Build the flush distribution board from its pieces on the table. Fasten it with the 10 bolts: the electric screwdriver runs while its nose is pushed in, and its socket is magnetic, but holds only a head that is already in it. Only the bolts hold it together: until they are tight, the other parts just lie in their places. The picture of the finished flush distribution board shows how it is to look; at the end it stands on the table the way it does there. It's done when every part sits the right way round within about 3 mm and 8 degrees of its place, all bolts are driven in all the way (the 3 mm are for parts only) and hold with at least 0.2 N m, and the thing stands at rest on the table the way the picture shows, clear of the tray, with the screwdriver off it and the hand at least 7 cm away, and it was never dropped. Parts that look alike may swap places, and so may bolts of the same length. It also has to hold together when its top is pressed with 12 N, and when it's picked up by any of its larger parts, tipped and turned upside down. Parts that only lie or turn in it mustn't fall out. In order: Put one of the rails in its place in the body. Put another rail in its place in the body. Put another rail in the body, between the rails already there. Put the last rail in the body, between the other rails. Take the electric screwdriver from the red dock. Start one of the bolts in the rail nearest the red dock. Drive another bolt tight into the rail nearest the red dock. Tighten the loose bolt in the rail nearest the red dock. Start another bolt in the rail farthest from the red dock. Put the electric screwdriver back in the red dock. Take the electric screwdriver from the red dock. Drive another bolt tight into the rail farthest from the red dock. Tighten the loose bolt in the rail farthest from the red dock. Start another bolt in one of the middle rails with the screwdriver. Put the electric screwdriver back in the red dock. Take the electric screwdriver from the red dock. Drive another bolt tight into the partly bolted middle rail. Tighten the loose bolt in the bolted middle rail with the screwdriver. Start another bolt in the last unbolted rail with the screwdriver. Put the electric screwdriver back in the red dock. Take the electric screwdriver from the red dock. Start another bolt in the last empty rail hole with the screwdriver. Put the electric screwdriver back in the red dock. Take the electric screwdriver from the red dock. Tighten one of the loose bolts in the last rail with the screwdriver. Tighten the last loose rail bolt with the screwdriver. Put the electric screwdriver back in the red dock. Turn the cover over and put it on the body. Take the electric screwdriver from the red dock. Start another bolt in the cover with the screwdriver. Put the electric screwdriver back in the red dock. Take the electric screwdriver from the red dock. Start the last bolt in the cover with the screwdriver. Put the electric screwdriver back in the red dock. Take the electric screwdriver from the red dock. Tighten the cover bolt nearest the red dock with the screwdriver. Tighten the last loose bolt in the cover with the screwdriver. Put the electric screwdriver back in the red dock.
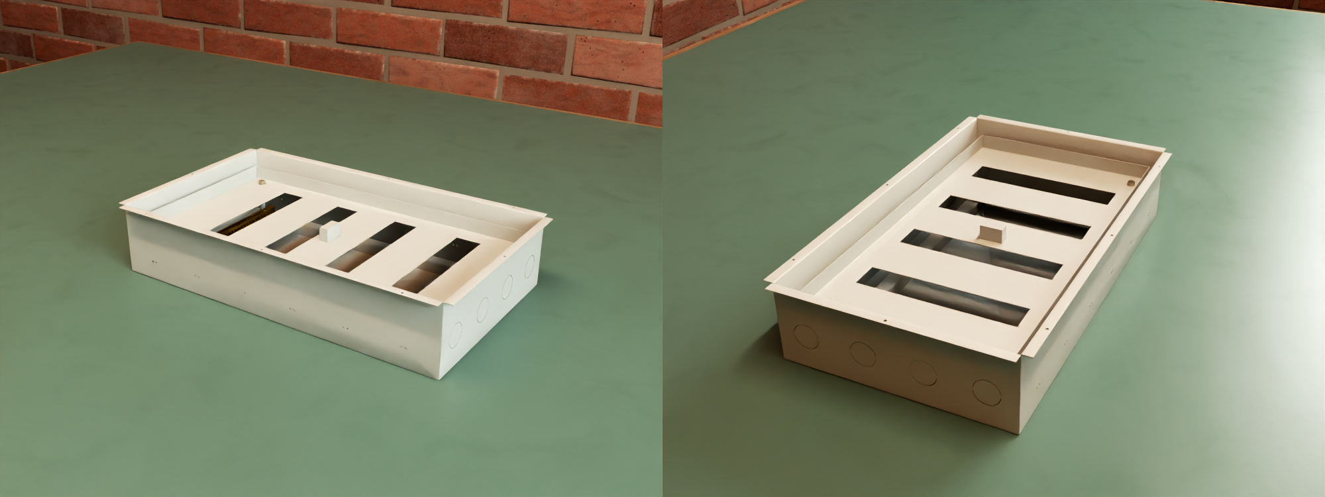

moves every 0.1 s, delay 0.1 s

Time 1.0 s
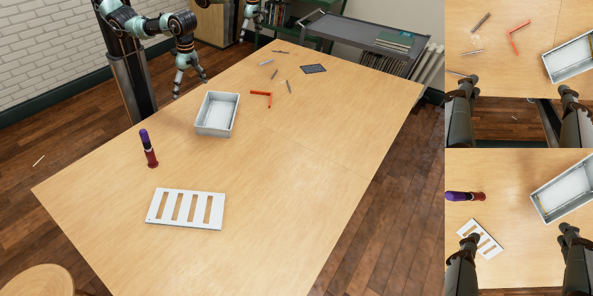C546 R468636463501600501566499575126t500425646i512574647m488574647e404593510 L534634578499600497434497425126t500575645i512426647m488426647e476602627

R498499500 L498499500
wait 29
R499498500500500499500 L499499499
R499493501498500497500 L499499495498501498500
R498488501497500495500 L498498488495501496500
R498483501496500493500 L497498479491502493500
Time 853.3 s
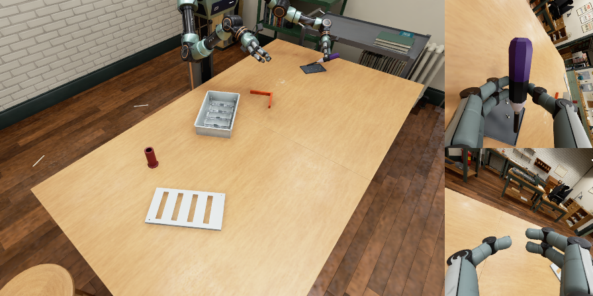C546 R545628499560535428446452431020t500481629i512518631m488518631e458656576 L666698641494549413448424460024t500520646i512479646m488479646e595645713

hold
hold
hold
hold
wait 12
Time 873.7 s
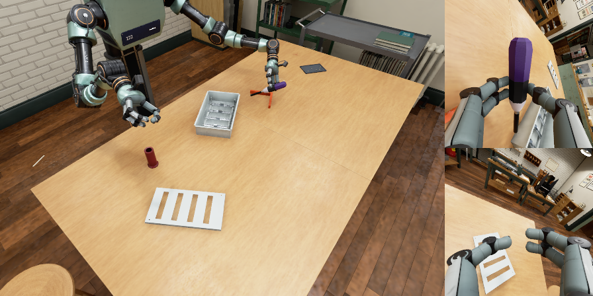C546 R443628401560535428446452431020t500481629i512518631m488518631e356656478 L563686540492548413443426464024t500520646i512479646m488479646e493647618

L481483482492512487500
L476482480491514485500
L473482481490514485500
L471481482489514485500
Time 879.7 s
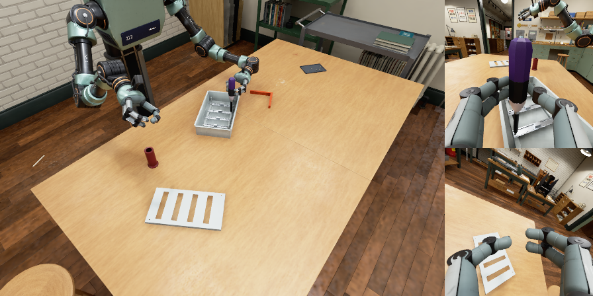C546 R443628401560535428446452431020t500481629i512518631m488518631e356656478 L510681525448511415415500552024t500520646i512479646m488479646e473666618

L500502501
L500501501
L499500501
L499500501
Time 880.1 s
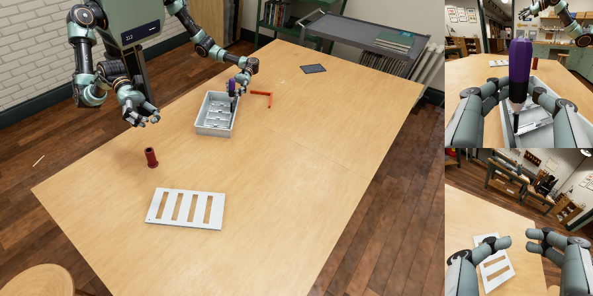C546 R443628401560535428446452431020t500481629i512518631m488518631e356656478 L511682525448511415415500552024t500520646i512479646m488479646e473666617

hold
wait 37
L499499501
L499500501
L499501501
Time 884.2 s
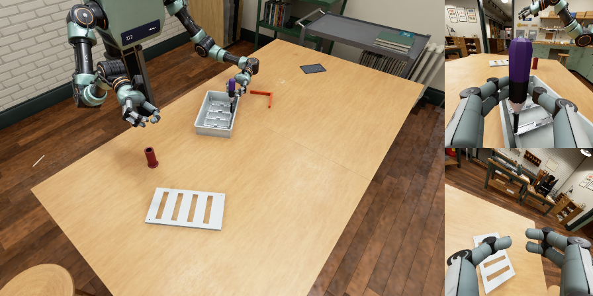C546 R443628401560535428446452431020t500481629i512518631m488518631e356656478 L511683525448511415415500552024t500520646i512479646m488479646e473666617

L499501500
hold
hold
hold
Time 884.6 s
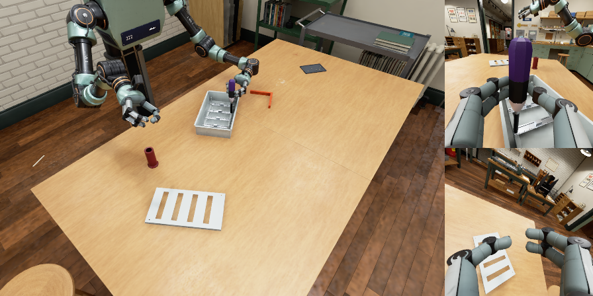C546 R443628401560535428446452431020t500481629i512518631m488518631e356656478 L511683525448510415415500552024t500520646i512479646m488479646e473666617

hold
hold
hold
hold
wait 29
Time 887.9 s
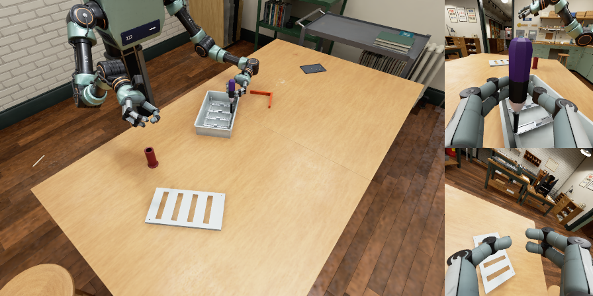C546 R443628401560535428446452431020t500481629i512518631m488518631e356656478 L511684525448511415415500552024t500520646i512479646m488479646e473666617

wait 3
L500500501
L500501501
L500503502
L499504502
L499504501
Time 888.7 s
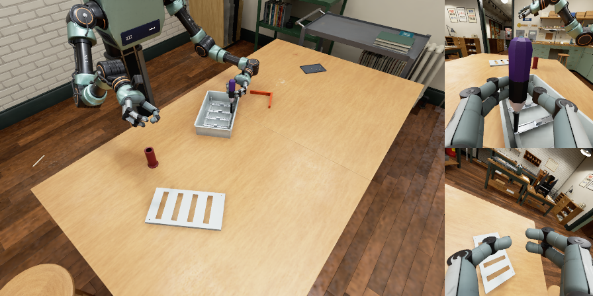C546 R443628401560535428446452431020t500481629i512518631m488518631e356656478 L511684525448510415415501552024t500520646i512479646m488479646e473666617

L499504501
hold
hold
hold
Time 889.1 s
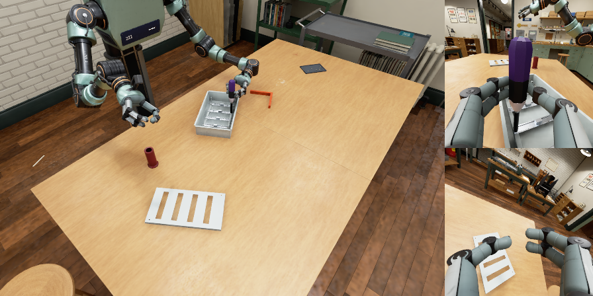C546 R443628401560535428446452431020t500481629i512518631m488518631e356656478 L511685525448510415415501552024t500520646i512479646m488479646e473666617

L500503501
hold
hold
hold
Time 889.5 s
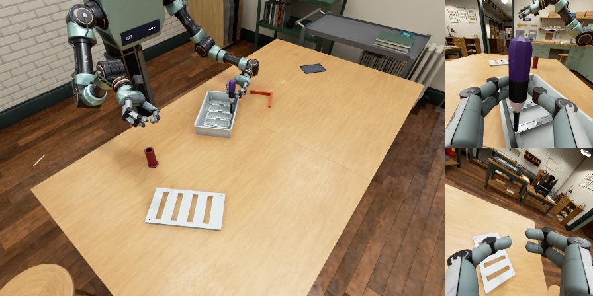C546 R443628401560535428446452431020t500481629i512518631m488518631e356656478 L511685525448510415415501552024t500520646i512479646m488479646e473666616

hold
hold
hold
hold
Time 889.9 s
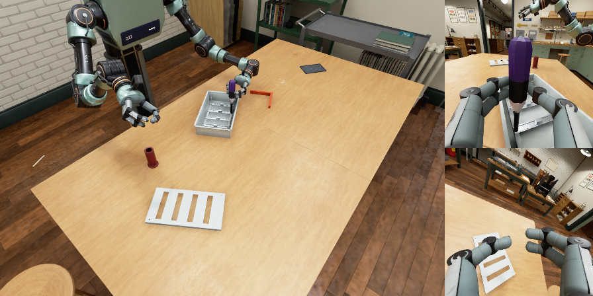C546 R443628401560535428446452431020t500481629i512518631m488518631e356656478 L511685525448510415415501552024t500520646i512479646m488479646e473666616

hold
L499501501
L499499501
L499498501
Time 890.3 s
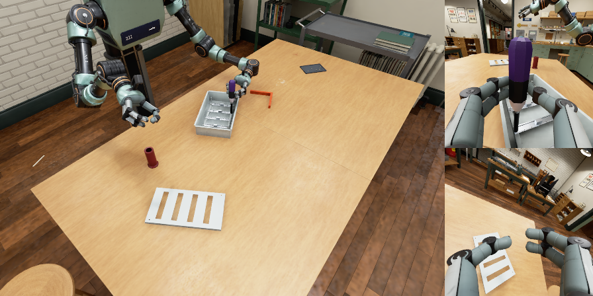C546 R443628401560535428446452431020t500481629i512518631m488518631e356656478 L511685525448510415415501552024t500520646i512479646m488479646e473666616

L499497500
hold
hold
hold
Li500519492
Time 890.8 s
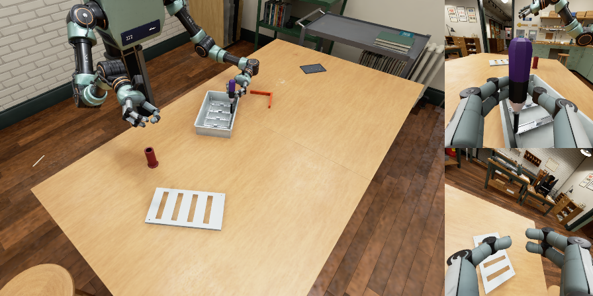C546 R443628401560535428446452431020t500481629i512518631m488518631e356656478 L511684525448511415415500552024t500520646i512479646m488479646e473666617

hold
hold
hold
Li500519493
L499498501500499500500
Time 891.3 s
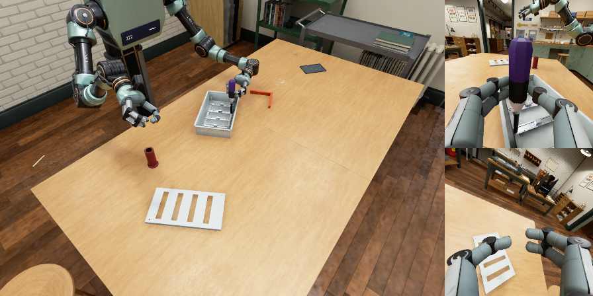C546 R443628401560535428446452431020t500481629i512518631m488518631e356656478 L511684525448511415415500552024t500520646i512479646m488479646e473666617

L499498501500497500500
L499498501499496500500
L498498502499496500500
hold
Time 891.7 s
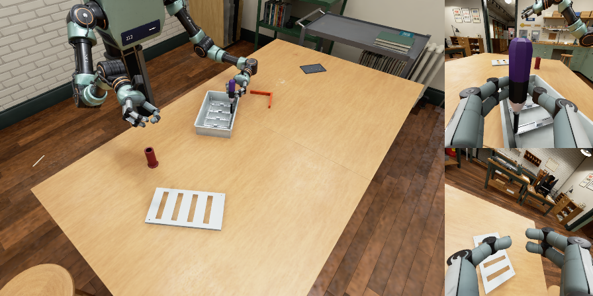C546 R443628401560535428446452431020t500481629i512518631m488518631e356656478 L511684525452510413412500548024t500520646i512479646m488479646e471667619

L499498501500500500500
L500497500500502500500
L499497500500503500500
L498496500
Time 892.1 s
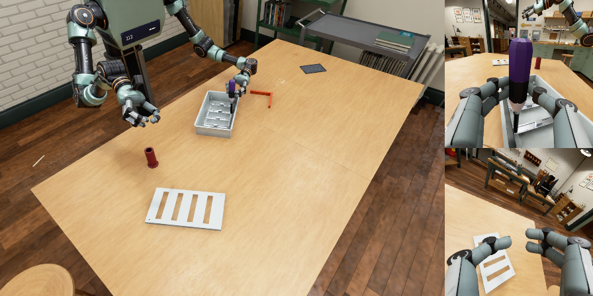C546 R443628401560535428446452431020t500481629i512518631m488518631e356656478 L511684525451511413413500549024t500520646i512479646m488479646e471667619

L499495500499501500500
L499495500499501500500
L499497501
L499498501
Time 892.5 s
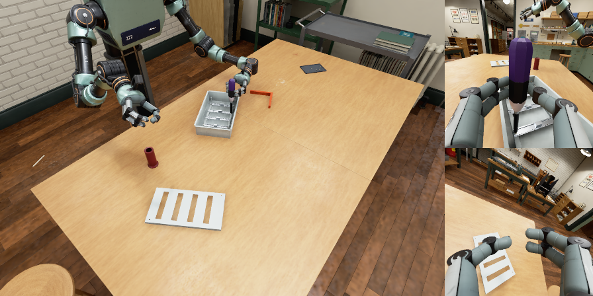C546 R443628401560535428446452431020t500481629i512518631m488518631e356656478 L510683525450510414414500550024t500520646i512479646m488479646e472667618

hold
L499498501
hold
hold
hold
hold
hold
hold
hold
hold
Lm500519493
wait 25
L499496501
L499493501
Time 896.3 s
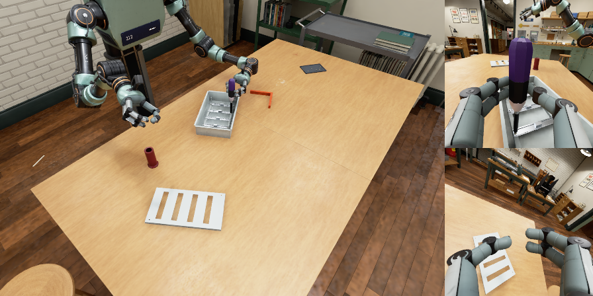C546 R443628401560535428446452431020t500481629i512518631m488518631e356656478 L510682525450510414414500550024t500520646i512479646m488479646e472667618

L499486501
L500479501
L501471501
L501466501
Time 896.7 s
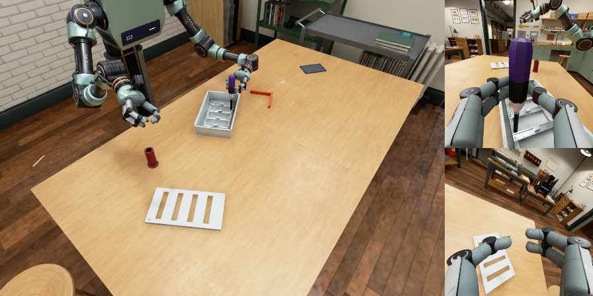C546 R443628401560535428446452431020t500481629i512518631m488518631e356656478 L511676525450510414414500550024t500520646i512479646m488479646e472667619

L500469501
L499475501
L498484501
L498492501
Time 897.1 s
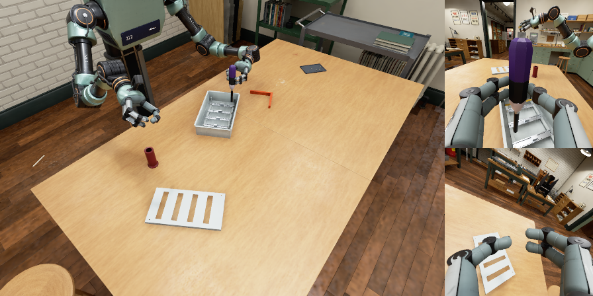C546 R443628401560535428446452431020t500481629i512518631m488518631e356656478 L511664525450510414414500550024t500520646i512479646m488479646e474665621

hold
L499498501
hold
hold
hold
Li500518493
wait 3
B500495500
B500486500
